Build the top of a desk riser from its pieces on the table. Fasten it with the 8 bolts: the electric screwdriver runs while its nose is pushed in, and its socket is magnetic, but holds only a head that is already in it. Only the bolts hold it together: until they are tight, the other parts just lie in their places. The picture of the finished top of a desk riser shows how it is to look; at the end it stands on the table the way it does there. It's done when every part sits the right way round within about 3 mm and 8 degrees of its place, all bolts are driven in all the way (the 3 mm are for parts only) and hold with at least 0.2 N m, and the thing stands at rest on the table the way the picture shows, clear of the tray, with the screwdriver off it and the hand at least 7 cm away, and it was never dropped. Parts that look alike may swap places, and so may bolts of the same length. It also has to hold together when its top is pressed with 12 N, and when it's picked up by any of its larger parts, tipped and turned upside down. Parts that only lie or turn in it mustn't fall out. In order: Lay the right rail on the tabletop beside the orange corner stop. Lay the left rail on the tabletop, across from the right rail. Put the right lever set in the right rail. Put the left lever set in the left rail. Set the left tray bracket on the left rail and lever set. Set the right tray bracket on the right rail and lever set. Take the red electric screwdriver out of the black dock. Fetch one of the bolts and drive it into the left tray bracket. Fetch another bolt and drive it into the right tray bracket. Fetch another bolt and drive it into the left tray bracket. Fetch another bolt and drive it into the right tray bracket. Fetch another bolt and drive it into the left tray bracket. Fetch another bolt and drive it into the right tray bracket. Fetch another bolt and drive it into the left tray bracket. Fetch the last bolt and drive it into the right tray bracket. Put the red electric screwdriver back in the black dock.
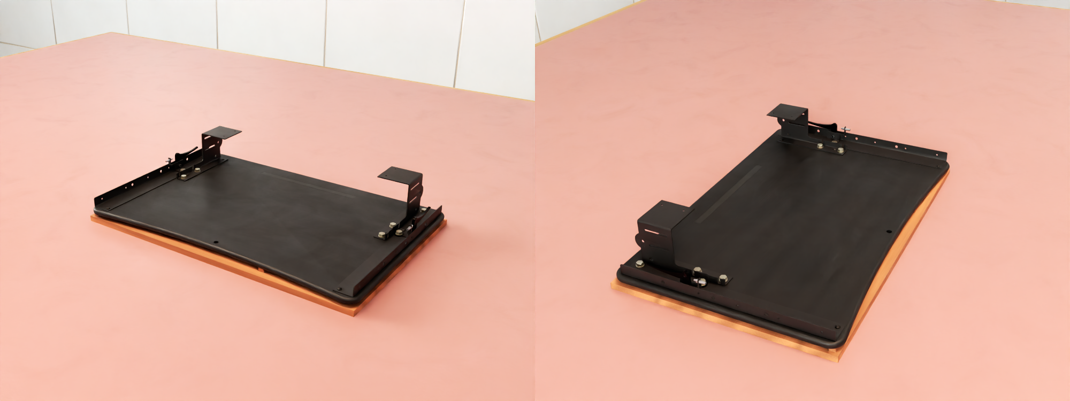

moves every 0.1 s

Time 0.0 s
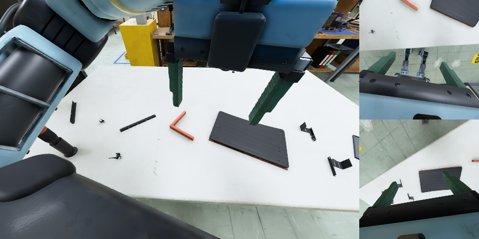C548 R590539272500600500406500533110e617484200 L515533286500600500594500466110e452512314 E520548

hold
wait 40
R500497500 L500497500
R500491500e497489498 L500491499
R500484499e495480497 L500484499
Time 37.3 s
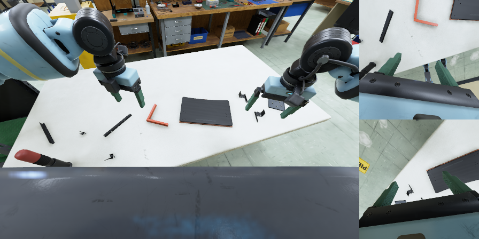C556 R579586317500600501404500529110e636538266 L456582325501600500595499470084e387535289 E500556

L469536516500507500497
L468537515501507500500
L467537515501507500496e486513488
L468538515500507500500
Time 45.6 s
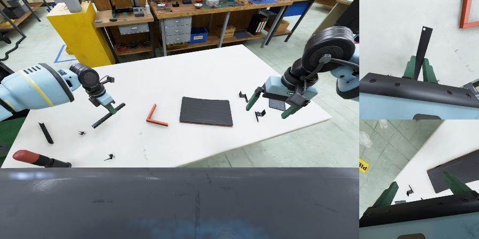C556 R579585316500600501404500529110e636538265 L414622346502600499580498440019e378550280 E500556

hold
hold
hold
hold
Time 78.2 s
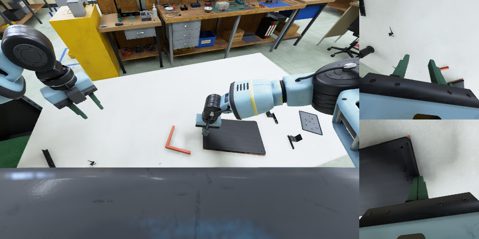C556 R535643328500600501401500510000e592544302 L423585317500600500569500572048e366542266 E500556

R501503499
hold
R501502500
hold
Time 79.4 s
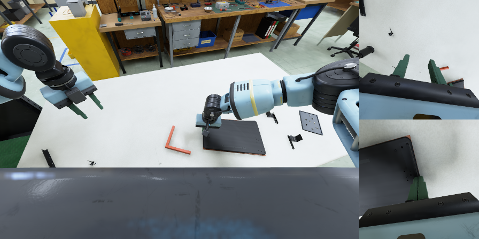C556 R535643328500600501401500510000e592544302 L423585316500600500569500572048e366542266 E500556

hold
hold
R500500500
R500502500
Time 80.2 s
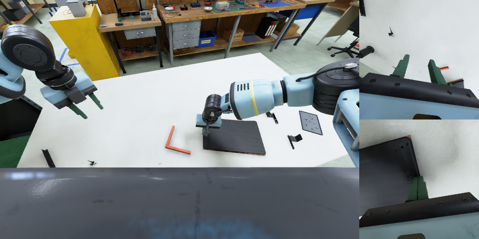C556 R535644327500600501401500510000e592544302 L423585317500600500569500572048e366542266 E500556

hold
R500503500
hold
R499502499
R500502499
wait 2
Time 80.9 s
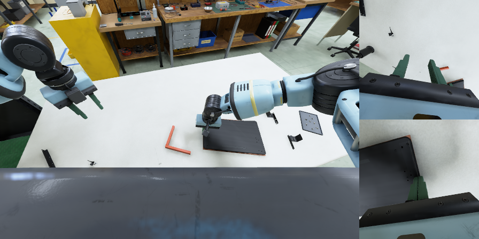C556 R535644327500600501401500510000e592544302 L423585316500600500569500572048e366542266 E500556

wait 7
R500501499
hold
hold
R500500500500500500506
hold
R500500500500500500507
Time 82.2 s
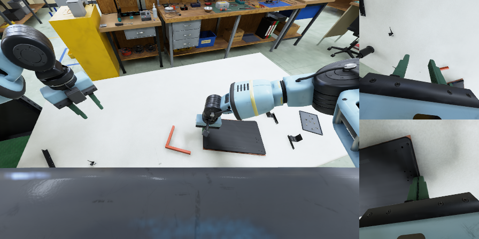C556 R535644327500600501401500510006e592544302 L423585316500600500569500572048e366542266 E500556

hold
R500500500500500500503
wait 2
R500499500
R500498500
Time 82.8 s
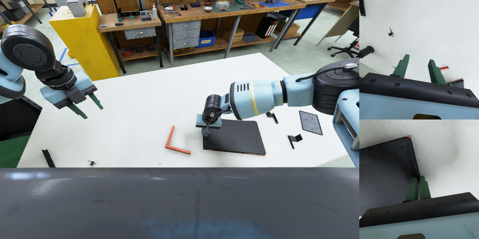C556 R535643327500600501401500510007e592544302 L423585316500600500569500572048e366542266 E500556

R500496501
R500493501500500500508
R500488500
R500484500500500500517
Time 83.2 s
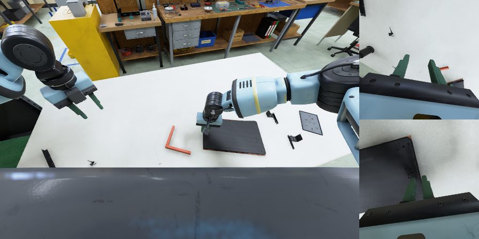C556 R535639327500600501401500510022e593542302 L423585316500600500569500572048e366542266 E500556

R500480500
R500477500500500500512
R500478499
R500481500499500500504
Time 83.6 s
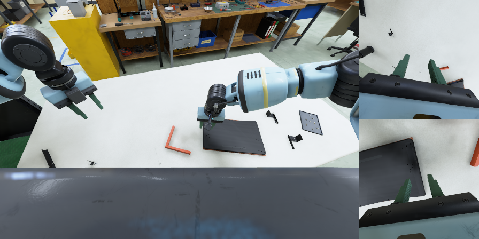C556 R535631327500600502401500510041e596536301 L423585316500600500569500572048e366542266 E500556

R500486500
R500492500
R500496500
hold
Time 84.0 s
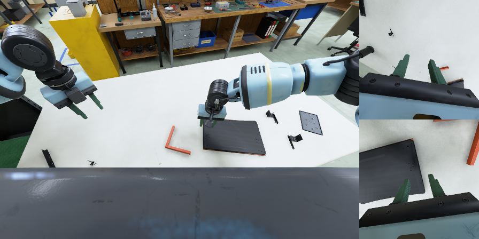C556 R535626327500600501401500510045e597534300 L423585316500600500569500572048e366542266 E500556

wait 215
B499501500
B498503500
B495507500
B492512500
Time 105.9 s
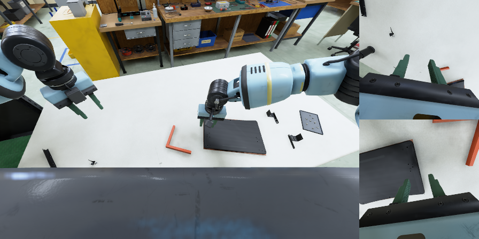C556 R535626327500600501401500510045e596534300 L423585316500600500569500572048e366542265 E500556

B490516500
B488519500
R499500500 B486522500
B484525500
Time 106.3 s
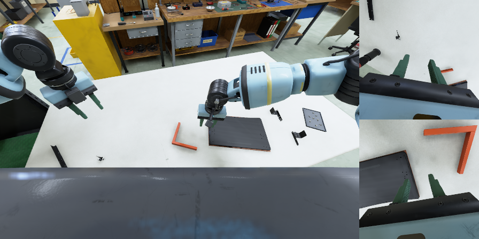C556 R535626327500600501401500510045e595534299 L423585316500600500569500572048e365542265 E500556

B482528500
B480530500
B479532500
B478535500
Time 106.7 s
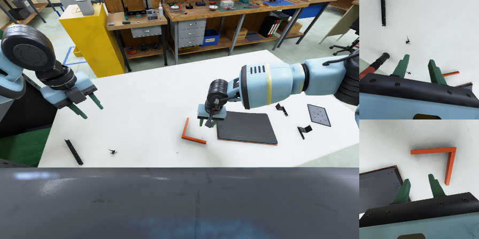C556 R535626327500600501401500510045e595534299 L423585316500600500569500572048e364542265 E500556

B477536500
B476537500
B475537500
B475537500
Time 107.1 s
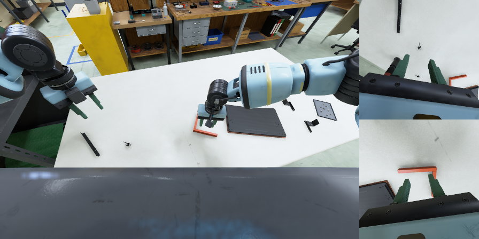C556 R535626327500600501401500510045e595534299 L423585316500600500569500572048e364542264 E500556

B476537500
B477537500
B477536500
B477535500
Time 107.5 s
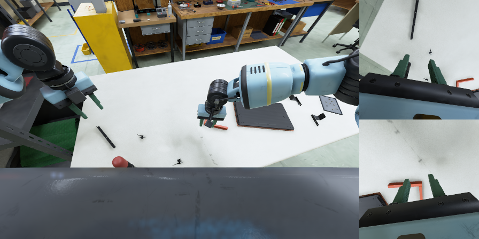C556 R535626327500600501401500510045e595534299 L423585316500600500569500572048e364542264 E500556

B479533499
B480530499
B482528500
B484525500
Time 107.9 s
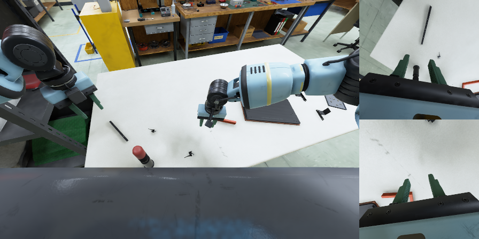C556 R535626327500600501401500510045e597534300 L423585316500600500569500572048e366542266 E500556

B486522500
B488519500
B490515500
B492511500
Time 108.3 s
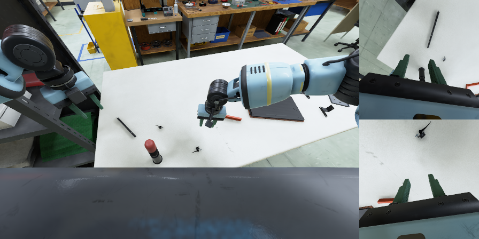C556 R535626328500600501401500510045e597534300 L423585317500600500569500572048e367542266 E500556

B495508500
hold
hold
hold
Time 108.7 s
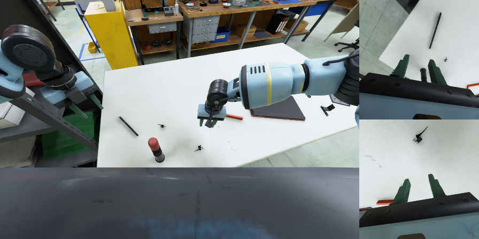C556 R535626327500600501401500510045e597534300 L423585317500600500569500572048e366542266 E500556

hold
hold
hold
hold
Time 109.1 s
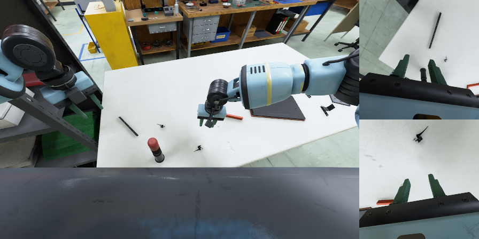C556 R535626327500600501401500510045e597534300 L423585316500600500569500572048e366542266 E500556

hold
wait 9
R502498499 L501503501
R506495499500500500506 L502507502
R512489497 L503515504
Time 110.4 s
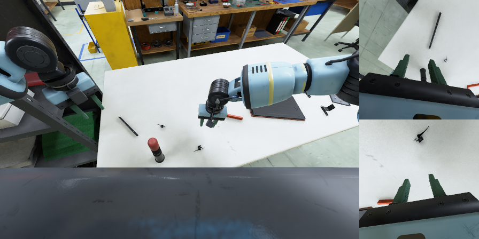C556 R536625327500600501401500510051e598533300 L424586317500600500569500572048e367543266 E500556

R519483495 L505523507
R526477493 L508532509
R531472493 L511540510500500500503
R534470493 L511545510
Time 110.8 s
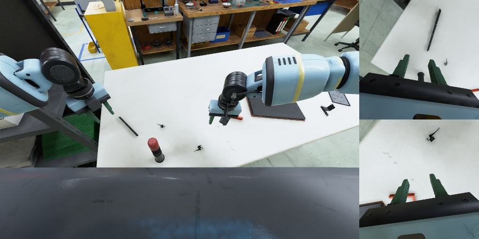C556 R547615325500600501401500510051e609528293 L427600321500600500569500572050e369549270 E500556

R534469492499500500504 L510545511501499500496
R534469491e529484472 L510545512e511516511
R534469491499500499503 L510545512
R534469492 L509540510
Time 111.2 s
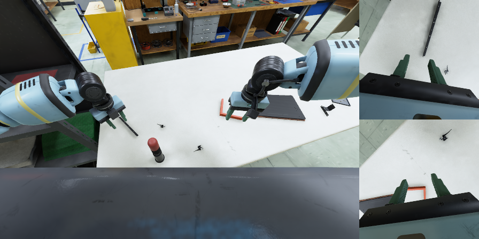C556 R562601321500600501401500510058e622521280 L432620326500600500568500573046e374556275 E500556

R535469492 L508534509
R531472492 L506525507
R525476493 L503517504
R519482494 L501509502500500500503
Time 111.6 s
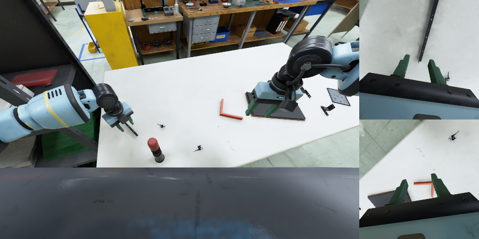C556 R574590318500600500401500510058e632520267 L434631328500600500568500573046e378562277 E500556

R513488496500500500505
R507494498
L500500500500500500496
hold
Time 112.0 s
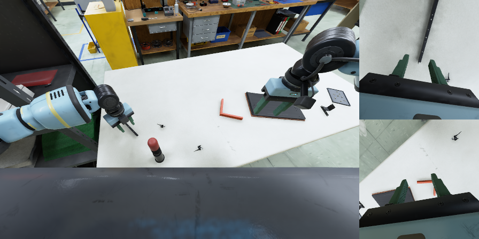C556 R579586316500600500401500510058e635520263 L434633329500600500568500573046e379563277 E500556

R500500501500500500505
R500500500500500500497
R500500500
hold
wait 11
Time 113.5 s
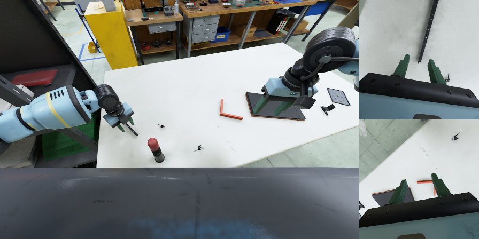C556 R579586316500600500401500510060e635520264 L434633329500600500568500573045e379563277 E500556

L500500500500500500496
L501501500
L501503501500500500495
L502507500
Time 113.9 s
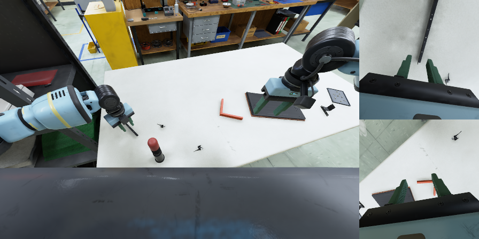C556 R579586316500600500401500510060e635520264 L435634329500600500568500573037e379563278 E500556

L502511499501500500495
L503515499
L504517499500500499495e504505502
L504516499
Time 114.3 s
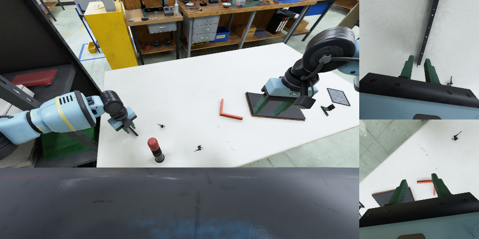C556 R579586316500600500401500510060e635520264 L436640329501600500568499573027e380565278 E500556

L503513500500500500495
L502510500
L501507500501500500495
L500504500
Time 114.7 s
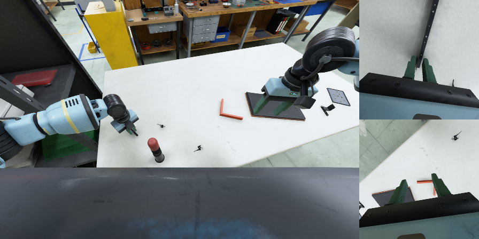C556 R579586316500600500401500510060e635520264 L437644329501600501568499573017e382567278 E500556

L499502500500500500496
hold
hold
L500500500500500500496
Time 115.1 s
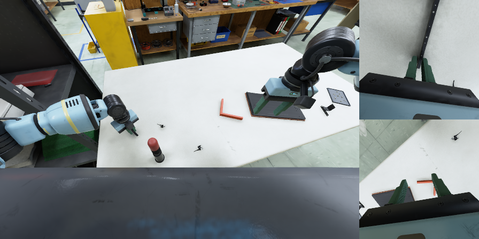C556 R579586316500600500401500510060e635520264 L437645329501600501568499573008e382568278 E500556

hold
L500500500500500500497
hold
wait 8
L500498500
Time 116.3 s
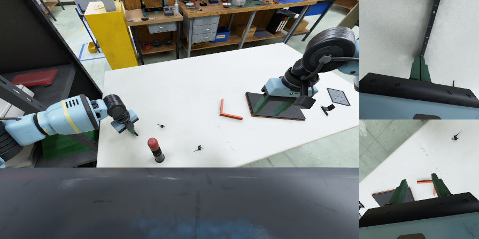C556 R579586316500600500401500510060e635520264 L437645329501600501568499573000e382568278 E500556

L501494500
L501489500
L500483500
L499476500
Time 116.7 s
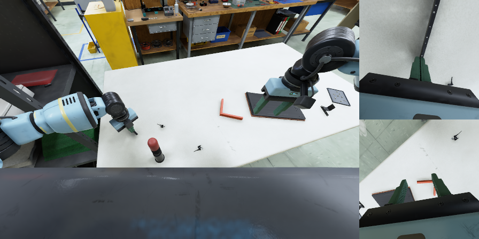C556 R579586316500600500401500510060e635520264 L437640329501600501568499573000e381566278 E500556

L499470500
L499466501
L499468501e495484501
Re499496500 L500473499
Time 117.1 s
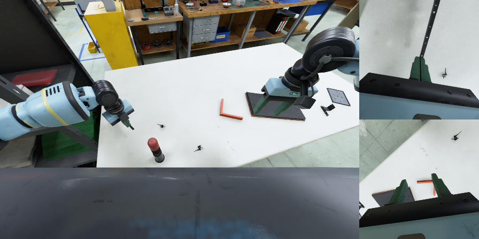C556 R579586316500600500401500510060e635520264 L437628329501600501568499573000e378560278 E500556

L501481499
L501487500
L500495499
hold
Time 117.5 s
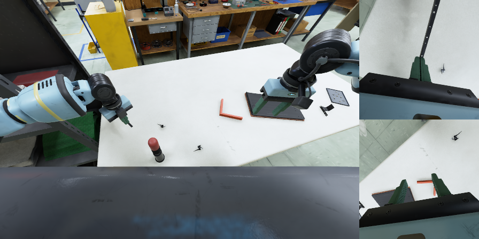C556 R579587317500600500401500510060e634520264 L437621329501600501568499573000e378558279 E500556

hold
hold
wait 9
B501497500
B502494500
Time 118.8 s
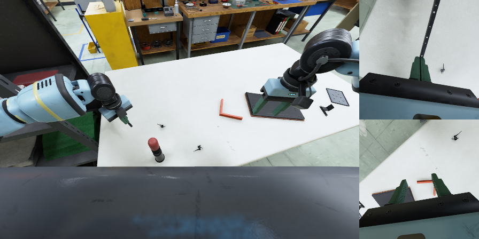C556 R579586317500600500401500510060e635520264 L437621329501600501568499573000e378558279 E500556

B503492500
B504489500
B505486500
B506484500
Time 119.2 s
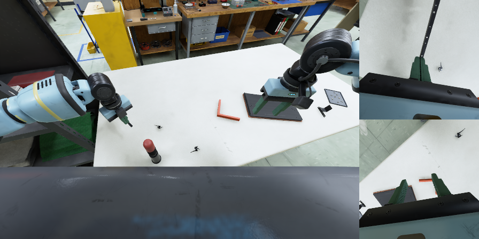C556 R579586317500600500401500510060e635520264 L437621329501600501568499573000e378558279 E500556

B507482500
B508479500
B509477500
B510474500
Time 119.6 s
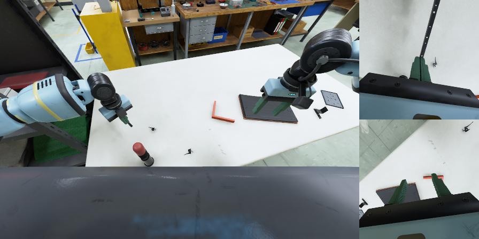C556 R579587317500600500401500510060e635520264 L437621329501600501568499573000e378558279 E500556

B510472500
B511470500
B511469500
B512468500
